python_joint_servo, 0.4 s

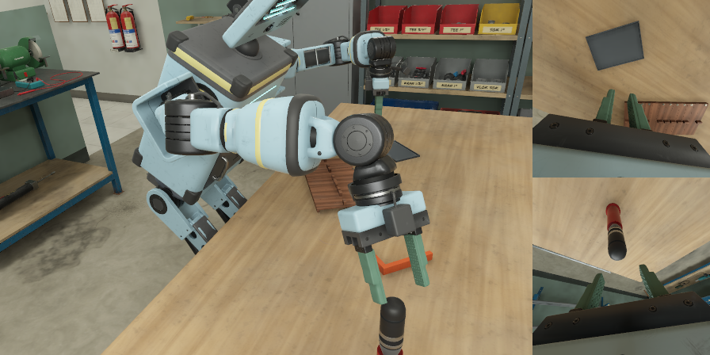R joints 147 50 -119 54 -90 72 -138, 670 -580 251, 35 -30 -89, 64 77 -1, 62. L joints 110 68 -68 121 93 -102 71, 428 330 164, 0 0 -100, 31 -95 0, 24. Torso joints 349. Base. Camera 732 -1056 674, -42 78 -47, 90 44 -7
right.servo_j([2.565, 0.873, -2.073, 0.937, -1.572, 1.263, -2.405])
right.gripper.move(0.062)
left.servo_j([1.925, 1.189, -1.183, 2.118, 1.623, -1.787, 1.239])
left.gripper.move(0.024)
torso.move(0.349)
base.move(0.000, 0.000, 0.000)

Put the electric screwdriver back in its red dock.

finish()
